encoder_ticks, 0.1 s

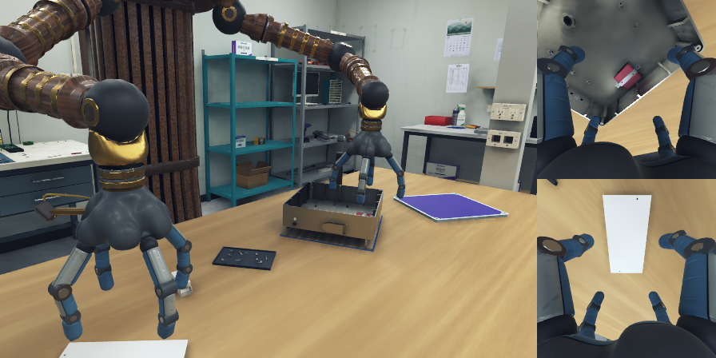R joints 58 61 -86 70 61 -84 -80, 736 -497 881, 0 0 -100, -5 100 0, 149, tips 0 -85 179, 84 0 179, 0 84 179, -84 0 179. L joints 50 73 -108 92 72 -74 -20, 683 279 894, -1 1 -100, -38 92 1, 181, tips 0 100 179, 101 0 179, 0 -101 179, -100 0 179. Torso joints 468. Base. Camera 1220 -706 1198, -67 70 -25, 72 70 1
2703,2742,1073,2840,2746,1095,1136,149,0,-85,179,84,0,179,0,84,179,-84,0,179,2616,2884,824,3098,2866,1203,1820,181,0,100,179,101,0,179,0,-101,179,-100,0,179,468,0,0,2048

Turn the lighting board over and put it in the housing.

2686,2719,1071,2797,2730,1126,1124,150,0,-85,179,85,0,179,0,85,179,-85,0,179,2616,2884,824,3097,2866,1203,1820,166,0,93,179,90,0,179,0,-90,179,-89,0,179,468,0,0,2048
